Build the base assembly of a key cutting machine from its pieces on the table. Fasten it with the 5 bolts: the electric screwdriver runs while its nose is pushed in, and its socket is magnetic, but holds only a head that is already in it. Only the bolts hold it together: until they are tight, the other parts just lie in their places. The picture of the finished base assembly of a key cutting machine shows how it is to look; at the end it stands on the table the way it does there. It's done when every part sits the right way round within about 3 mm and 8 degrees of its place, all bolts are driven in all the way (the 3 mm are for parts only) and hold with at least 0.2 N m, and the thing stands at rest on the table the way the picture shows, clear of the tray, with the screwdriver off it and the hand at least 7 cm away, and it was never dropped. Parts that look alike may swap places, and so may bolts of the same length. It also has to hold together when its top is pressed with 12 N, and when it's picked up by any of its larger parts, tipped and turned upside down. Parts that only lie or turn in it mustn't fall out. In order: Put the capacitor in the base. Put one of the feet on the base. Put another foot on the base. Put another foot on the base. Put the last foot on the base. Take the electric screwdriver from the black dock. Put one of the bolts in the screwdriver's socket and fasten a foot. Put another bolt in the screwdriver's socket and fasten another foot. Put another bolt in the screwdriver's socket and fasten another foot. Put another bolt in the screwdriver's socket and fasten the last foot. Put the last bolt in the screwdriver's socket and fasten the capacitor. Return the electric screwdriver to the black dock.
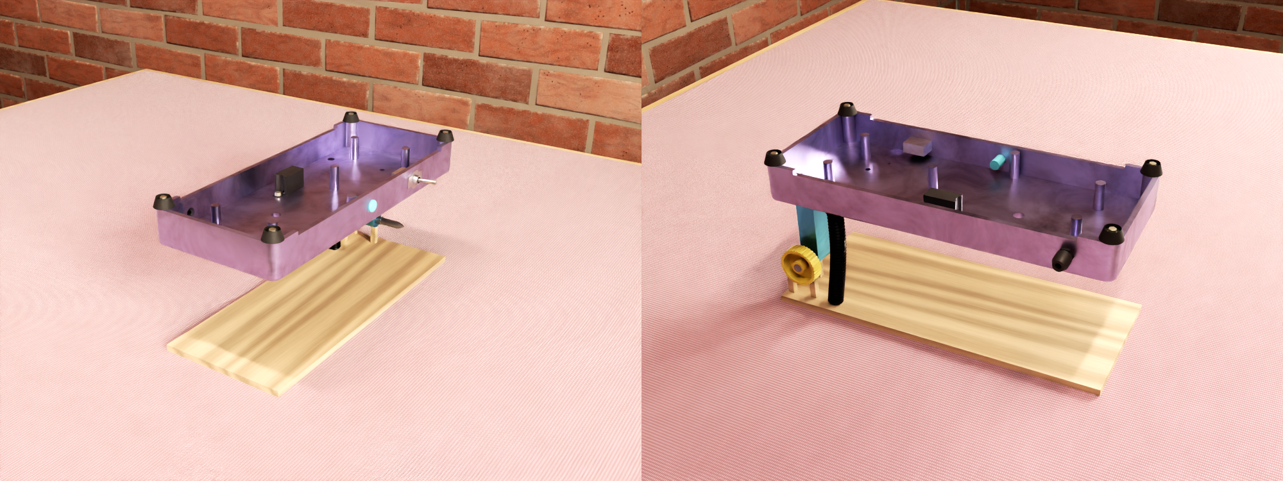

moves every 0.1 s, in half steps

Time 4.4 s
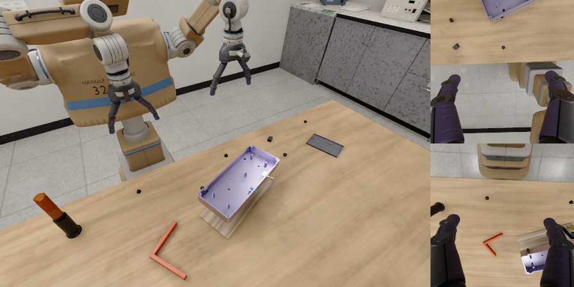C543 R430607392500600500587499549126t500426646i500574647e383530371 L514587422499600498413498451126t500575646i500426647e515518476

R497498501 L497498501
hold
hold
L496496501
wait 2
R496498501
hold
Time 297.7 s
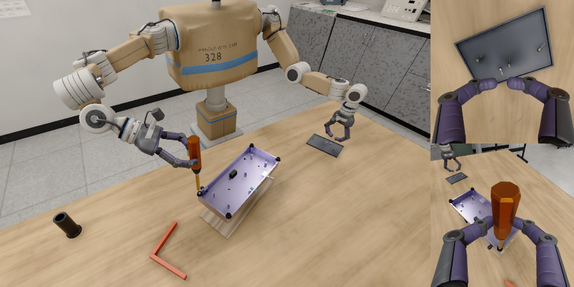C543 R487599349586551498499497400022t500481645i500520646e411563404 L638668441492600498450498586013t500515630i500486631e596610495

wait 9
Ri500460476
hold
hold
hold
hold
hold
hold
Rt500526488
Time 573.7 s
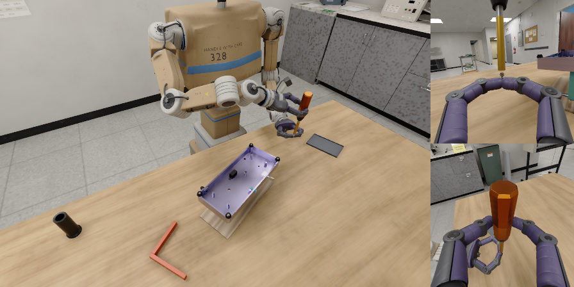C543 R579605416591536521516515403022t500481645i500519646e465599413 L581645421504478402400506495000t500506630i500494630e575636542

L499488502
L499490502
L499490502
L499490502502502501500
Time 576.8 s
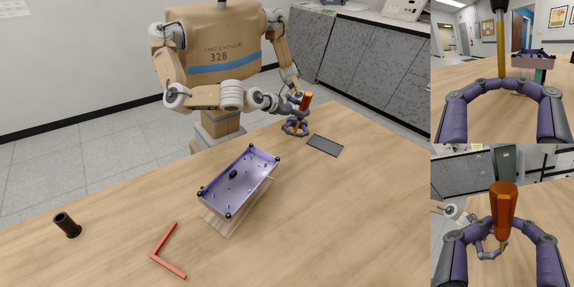C543 R579605416587534536533514407022t500481645i500519646e469593411 L581643420457489411410497544000t500506630i500493631e601628537

R497496501499490497500 L500496500501536504500
R497496501501490498500 L500498500501534504500t500495496
R496496499501490498500 L500496500503530505500
L499496502507520498500
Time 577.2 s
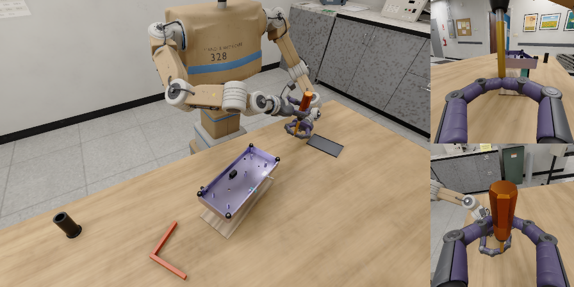C543 R579605416584533542540514409022t500481645i500519646e471589411 L581643420437487423423493564000t500506630i500493631e609621525

L499496502514510490500
L497496503518504485500
L499494504518502483500
L499494502518502485500
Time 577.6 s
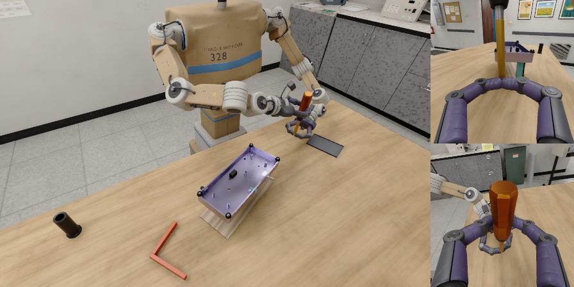C543 R579605416584533543541514410022t500481645i500519646e472588411 L581643420433502425426493566000t500506630i500493631e614618526

L497496501517502487500
L497496501511502491500
hold
hold
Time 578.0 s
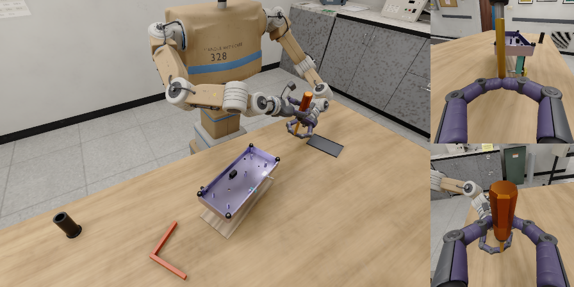C543 R579605416584533543541514410022t500481645i500519646e472588411 L581643420433512427426492567000t500506630i500493631e616616526

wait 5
Lt500495497i500507496
Lt500496498i500506497
L497498501
L497500501t500497498i500505498
hold
L497500503
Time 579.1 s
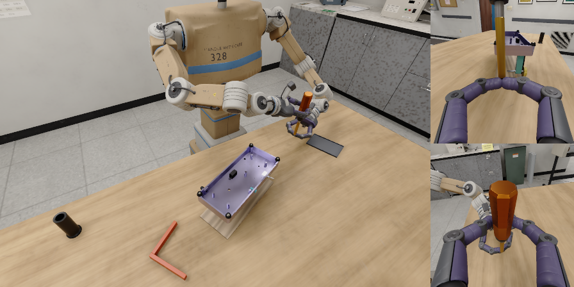C543 R579605416584533543541514410022t500481645i500519646e472588411 L581643420433512427426492567000t500507630i500493631e616616526

R497494503 L497502503t500498498i500504498
L499504504
L499506504
L499510504
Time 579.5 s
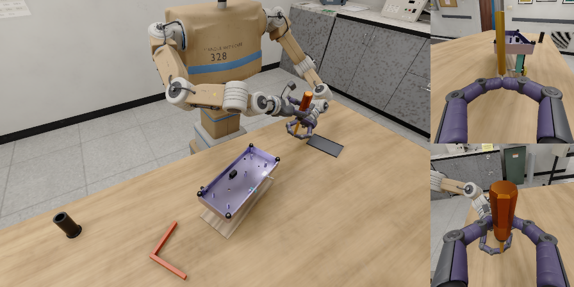C543 R579605416584533543541514410022t500481645i500519646e472588411 L581645420433512427426492567000t500507630i500494631e616616526

L497514503
L497512503t500498499
L497506503i500503498
hold
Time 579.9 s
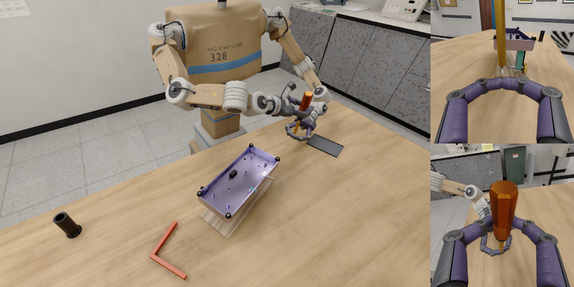C543 R579605416584533543541514410022t500481645i500519646e472588411 L581648420433512427426492567000t500506629i500495630e615617525

hold
L499498502
hold
hold
hold
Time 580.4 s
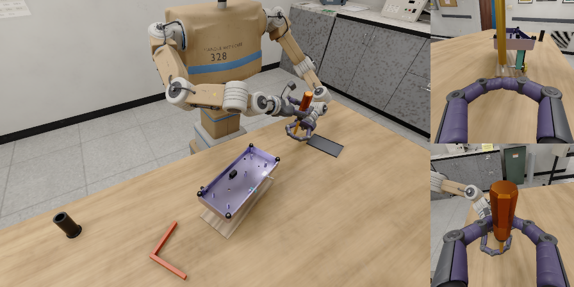C543 R579605416584533543541514410022t500481645i500519646e472588411 L582648421433512427426492567000t500506630i500495630e615616525

hold
hold
hold
hold
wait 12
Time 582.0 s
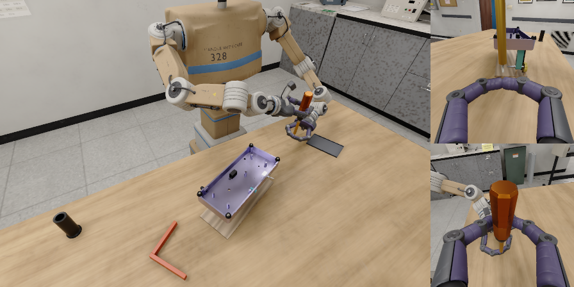C543 R579605416584533543541514410022t500481645i500519646e472588411 L582648421433512427426492567000t500506630i500495630e615616525

hold
hold
hold
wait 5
R496496501
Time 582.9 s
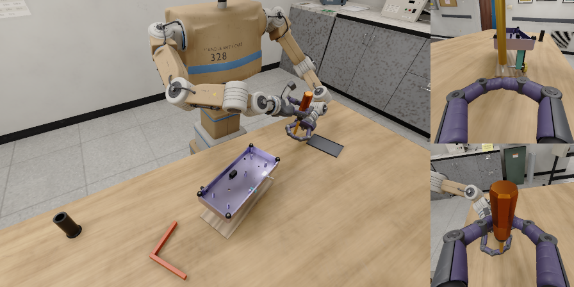C543 R579605416584533543541514410022t500481645i500519646e472588411 L582648421433512427426492567000t500506630i500495630e615616525

R489490496
R476482490498500499500
R457468476496500501500
R442456464496502501500
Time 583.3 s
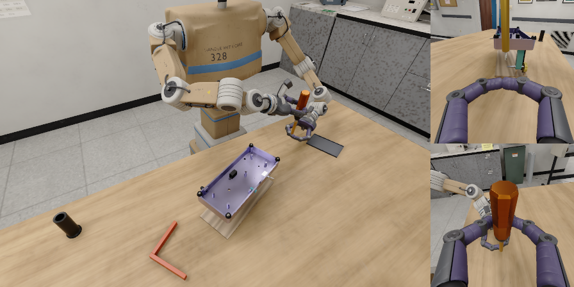C543 R574601412584534542541512409022t500481645i500519646e469587409 L582648421433512427426492567000t500506630i500495630e615616525

R428446456496502501500e448466473
R419446451495502503500 Le505496497
R414452447493504502500
R414462447e438458482
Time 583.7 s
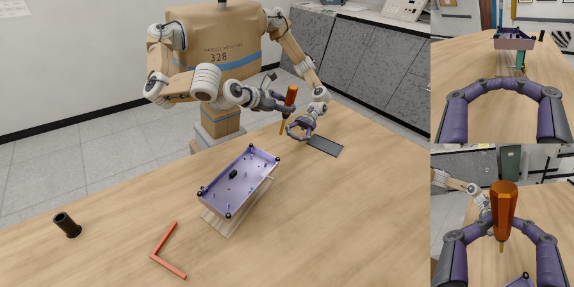C543 R557592402585537538538509408022t500481645i500519646e456581404 L582648421433512427426492567000t500506630i500495630e616616525

R413480444495502503500
R412488440493502502500e440454489
R412496442493502502500e441454494
R415498443496502501500
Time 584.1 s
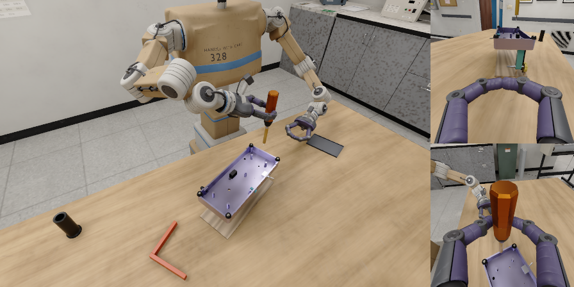C543 R540591389585539535536505407022t500481645i500519646e443573402 L581648420433512427426492567000t500506630i500495630e616616525

R415502445495502503500e458456499
R414510447495504503500 Le499502496
R410516446493504502500
R417520450493502502500e489458501
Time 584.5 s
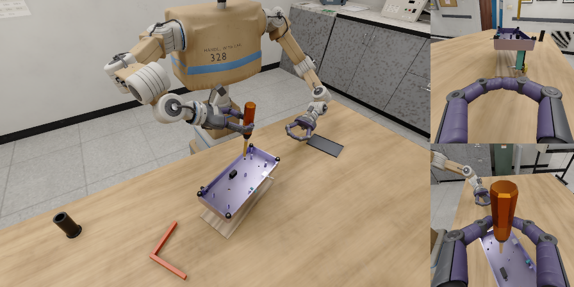C543 R522593377585541532534502406022t500481645i500519646e433565402 L581648420433512427426492567000t500506630i500495630e616616525

R430528456495502503500
R447526468495502503500
R468522483
R487514496
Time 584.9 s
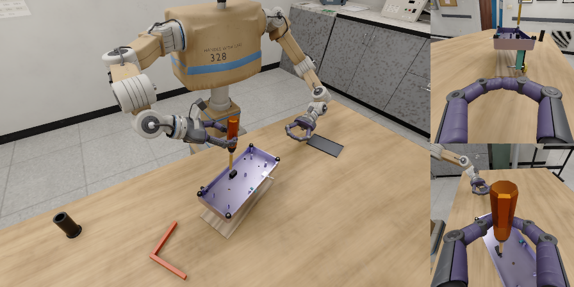C543 R511599370585543530533500406022t500481645i500519646e433561402 L581648420433512427426492567000t500506630i500495630e616616525

R499506504 L499496504
hold
hold
hold
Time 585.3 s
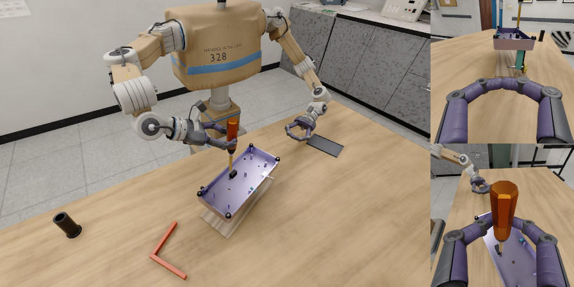C543 R512600370585543530533500406022t500481645i500519646e433561402 L581648420433512427426492567000t500506630i500495630e616616525

hold
hold
hold
hold
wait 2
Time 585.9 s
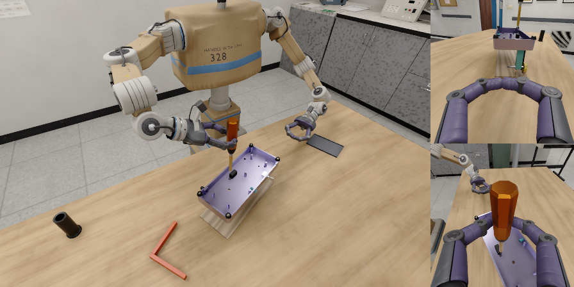C543 R512600370585543530533500406022t500481645i500519646e433561402 L581648420433512427426492567000t500506630i500495630e616616525

hold
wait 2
Rt500528486
hold
hold
